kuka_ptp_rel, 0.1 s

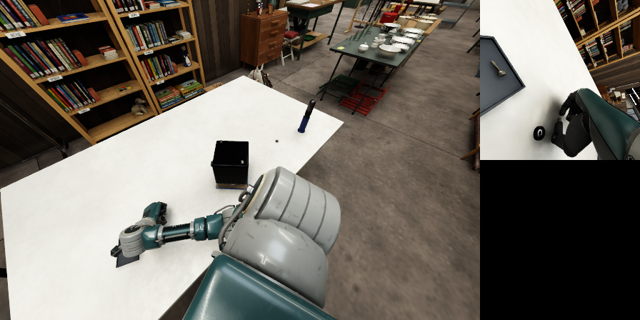R joints 14 9 -37 87 -32 -94 59, 494 -139 0, -12 -37 -92, 84 -53 10, 5, tips 17 32 107, 18 61 108, 6 44 74, -10 40 66, -22 39 59. Torso joints 760. Base. Head -64 52. Camera 86 -69 714, 27 -55 -79, -90 -44 0

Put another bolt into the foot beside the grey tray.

PTP_REL {A1 -0.05, A2 0.00, A3 0.00, A4 -0.13, A5 -0.02, A6 0.13, A7 0.09}
